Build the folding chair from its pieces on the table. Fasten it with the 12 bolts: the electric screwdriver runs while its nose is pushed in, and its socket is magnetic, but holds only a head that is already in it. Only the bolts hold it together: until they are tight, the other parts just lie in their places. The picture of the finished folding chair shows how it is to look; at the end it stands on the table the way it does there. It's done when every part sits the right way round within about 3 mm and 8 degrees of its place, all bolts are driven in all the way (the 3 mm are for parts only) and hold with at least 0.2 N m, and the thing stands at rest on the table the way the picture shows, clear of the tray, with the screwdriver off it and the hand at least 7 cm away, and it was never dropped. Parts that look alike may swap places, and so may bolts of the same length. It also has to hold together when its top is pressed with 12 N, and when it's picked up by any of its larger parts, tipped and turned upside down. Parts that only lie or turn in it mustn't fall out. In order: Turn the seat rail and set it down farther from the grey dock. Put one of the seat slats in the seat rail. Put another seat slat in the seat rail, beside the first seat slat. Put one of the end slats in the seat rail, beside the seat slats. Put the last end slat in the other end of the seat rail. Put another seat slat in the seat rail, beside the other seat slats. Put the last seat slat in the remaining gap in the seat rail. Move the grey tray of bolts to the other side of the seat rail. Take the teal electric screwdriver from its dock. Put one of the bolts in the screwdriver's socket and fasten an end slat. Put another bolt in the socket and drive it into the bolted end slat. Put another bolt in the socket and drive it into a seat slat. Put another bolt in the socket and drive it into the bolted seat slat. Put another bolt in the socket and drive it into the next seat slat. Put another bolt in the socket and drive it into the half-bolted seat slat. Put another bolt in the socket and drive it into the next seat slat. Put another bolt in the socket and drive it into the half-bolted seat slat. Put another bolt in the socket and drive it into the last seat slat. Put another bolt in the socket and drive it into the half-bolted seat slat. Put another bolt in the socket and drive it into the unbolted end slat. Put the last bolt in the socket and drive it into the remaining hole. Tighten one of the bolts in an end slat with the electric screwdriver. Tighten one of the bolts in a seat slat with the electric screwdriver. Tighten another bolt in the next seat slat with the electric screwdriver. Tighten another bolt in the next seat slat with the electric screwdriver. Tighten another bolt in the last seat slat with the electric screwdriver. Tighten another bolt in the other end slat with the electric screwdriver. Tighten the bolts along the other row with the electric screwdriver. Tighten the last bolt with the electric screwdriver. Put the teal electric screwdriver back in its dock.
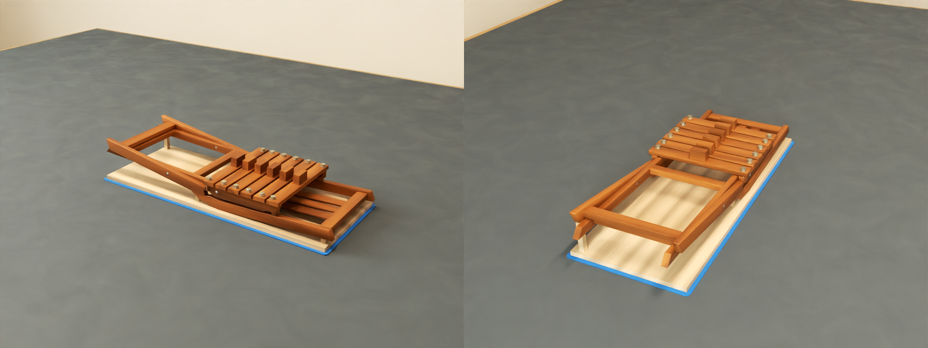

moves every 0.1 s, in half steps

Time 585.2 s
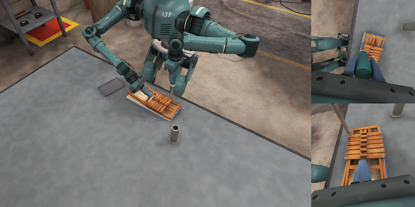C550 R494726456567568469459500409000e409672527 L523687451501600500444501417034e597634444

L498488500
L500490500
hold
hold
L500502500
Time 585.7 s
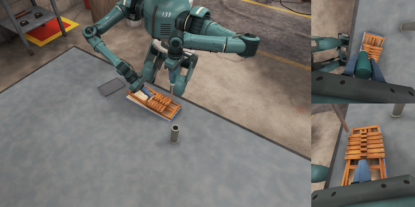C550 R494726456567568469459500409000e409672527 L523685451501600500444501417034e597634444

L500506500
hold
L500502500
hold
hold
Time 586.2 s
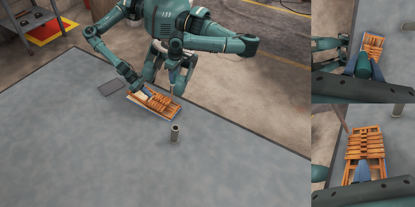C550 R494726456567568469459499409000e409672527 L523686451501600500444501417034e597634444

hold
hold
hold
hold
hold
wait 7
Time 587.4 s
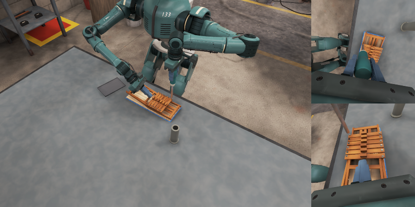C550 R494726456567568469459499409000e409672527 L523686451501600500444501417034e597634444

hold
hold
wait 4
L500502498
L500504498
L502506498
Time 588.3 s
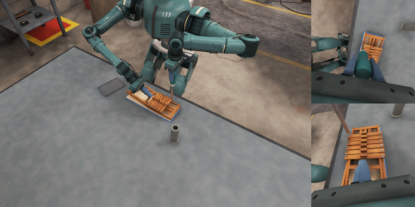C550 R494726456567568469459499409000e409672527 L523687451501600500444501417034e597634444

L502508498
L500508498
L500506498
L498504498
L500504500
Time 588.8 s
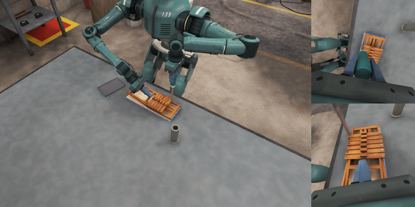C550 R494726456567568469459499409000e409672527 L523689451501600500444501417034e598635444

hold
L500500500
hold
hold
hold
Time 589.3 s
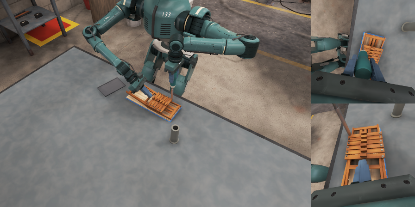C550 R494726456567568469459499409000e409672527 L523689451501600500444501417034e598635444

hold
L500502500
L500504500
L500506500
L500508500
L500508500
L500508500
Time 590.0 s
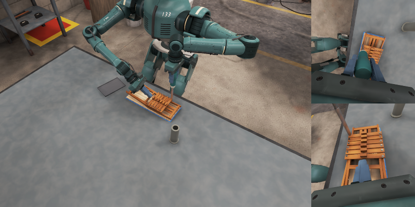C550 R494726456567568469459499409000e409672527 L523689451501600500444501417034e598635444

L500510500
hold
L502510500
hold
L500510500
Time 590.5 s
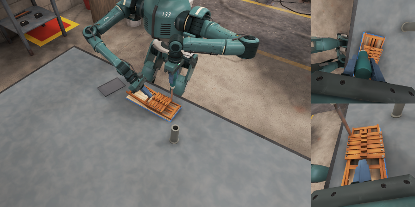C550 R494726456567568469459499409000e409672527 L523690451500600499444500417034e598636444

L504510501
hold
hold
hold
hold
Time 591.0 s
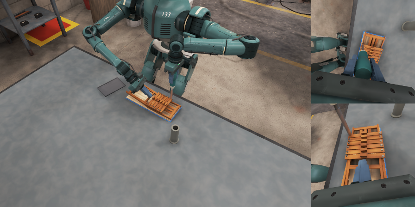C550 R494726456567568469459499409000e409672527 L523690451500600500444500417034e598636444

L502510498
hold
hold
hold
L500512498
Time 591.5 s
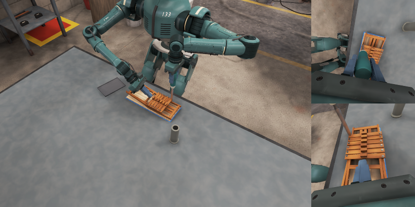C550 R494726456567568469459499409000e409672527 L523690451501600500444500417034e598636444

hold
hold
hold
hold
hold
